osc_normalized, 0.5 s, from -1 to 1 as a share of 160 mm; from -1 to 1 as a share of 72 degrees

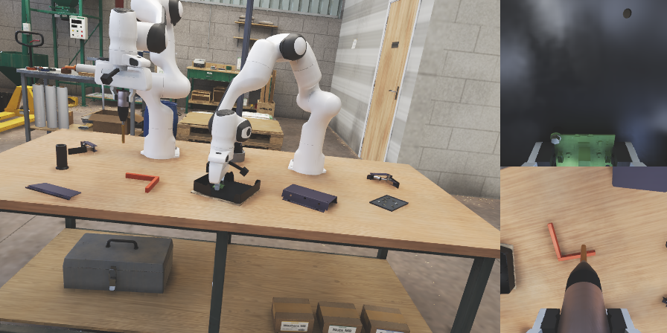R 499 -390 329, 0 0 -100, -24 -97 0, 37. L 439 -39 24, 0 0 -100, 99 -14 0, 44. Camera 1781 46 527, -95 2 -30, -1 99 10

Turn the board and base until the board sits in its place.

[0.000, 0.000, 0.000, 0.000, 0.000, 0.000, 0.32, 0.011, 0.008, 0.000, 0.000, 0.000, 0.090, 0.15]
